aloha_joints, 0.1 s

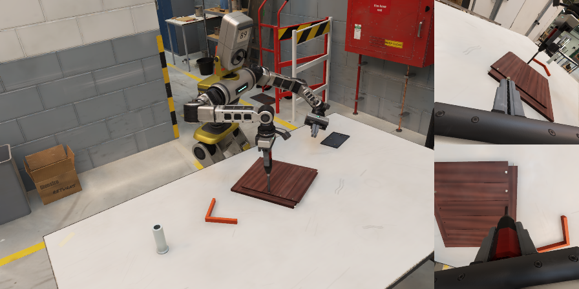R joints 124 60 -122 90 -74 88 9, 460 -371 185, 0 0 -100, 27 -96 0, 32. L joints 53 45 -66 98 -57 30 -43, 494 26 119, 26 -93 -27, -88 -34 32, 2. Torso joints 323. Base. Camera 1095 -1466 982, -55 68 -49, 81 58 -11
[0.922, 0.787, -1.154, 1.713, -1.002, 0.527, -0.746, 0.02, 2.164, 1.054, -2.136, 1.566, -1.289, 1.540, 0.150, 0.29, 0.323, 0.000, 0.000, 0.000]

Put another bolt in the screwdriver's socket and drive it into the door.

[0.802, 0.723, -1.033, 1.696, -0.985, 0.542, -1.059, 0.00, 2.164, 1.057, -2.135, 1.570, -1.291, 1.535, 0.151, 0.00, 0.323, 0.000, 0.000, 0.000]
